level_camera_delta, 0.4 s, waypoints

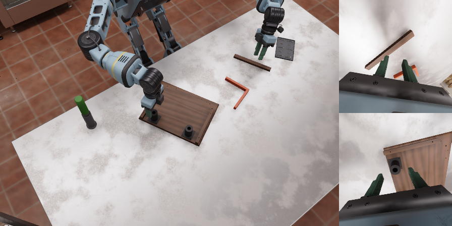R -62 1090 626, 0 100 0, 44 0 90, 68. L 460 1131 958, -15 91 -38, 24 -34 -91, 37. Base. Camera 1961, 1 88 48, 100 -1 0

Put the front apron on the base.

R500500500500500500500 L462519519524551478505 B500500500
